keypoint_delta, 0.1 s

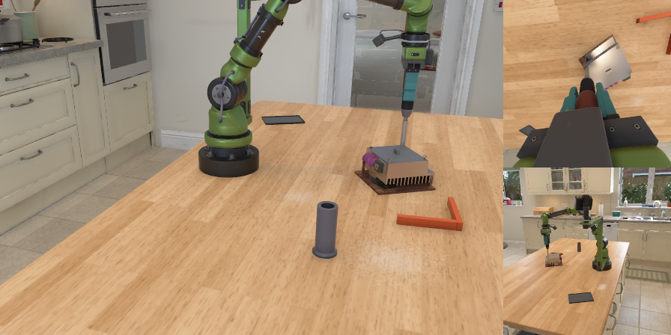R 404 268 1205, 0 100 1, -23 1 -97, 35. Camera 485, 0 36 93, 100 0 0

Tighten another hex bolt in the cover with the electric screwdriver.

R500504500492500465507499532
